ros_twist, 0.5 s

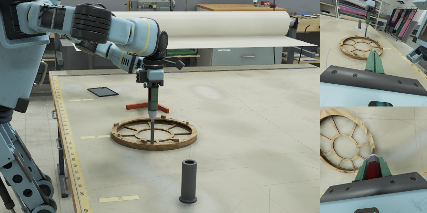R 424 -347 160, 0 0 -100, -8 -100 0, 32. L 499 60 124, -35 -92 -15, -93 36 0, 2. Base. Camera 29 -1913 620, 25 93 -28, 97 -25 2

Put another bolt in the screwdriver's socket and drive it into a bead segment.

right_twist: {linear: {x: 0.000, y: 0.000, z: 0.000}, angular: {x: 0.00, y: 0.00, z: 0.00}}
right_gripper: {position: 0.000}
left_twist: {linear: {x: 0.000, y: -0.001, z: 0.000}, angular: {x: -0.01, y: 0.00, z: 0.00}}
left_gripper: {position: 0.000}
cmd_vel: {linear: {x: 0.000, y: 0.000}, angular: {z: 0.000}}
